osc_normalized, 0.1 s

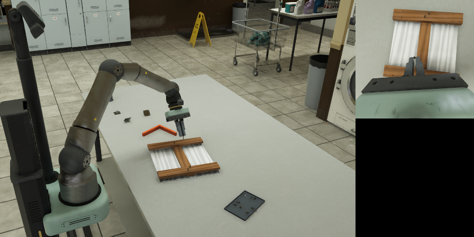R 561 169 99, 3 -54 -84, -100 -5 0, 6. Base. Camera -42 -1151 919, 36 82 -45, 92 -40 0

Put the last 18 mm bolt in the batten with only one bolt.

[-0.012, 0.097, -0.029, -0.091, -0.003, 0.016, 1.00, 0.000, 0.000, 0.000]
